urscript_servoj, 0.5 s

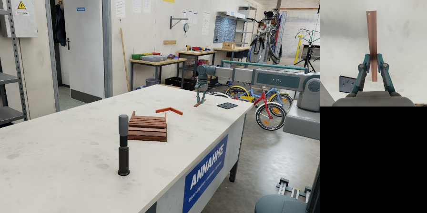R joints 6 89 104 104 0 -88 79, 716 -76 66, 0 0 -100, 100 7 0, 18. Torso joints 580. Base. Camera 84 1434 540, 51 -80 -31, -83 -55 4
servoj([0.1127, 1.5464, 0.104, 0.104, -0.0081, -1.5403, 1.3861])
rq_move(208)
set_torso([0.580])
set_base([0.000, 0.000, 0.0000])

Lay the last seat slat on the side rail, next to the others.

servoj([-0.0790, 1.5906, 0.107, 0.107, -0.0110, -1.5907, 1.1081])
rq_move(217)
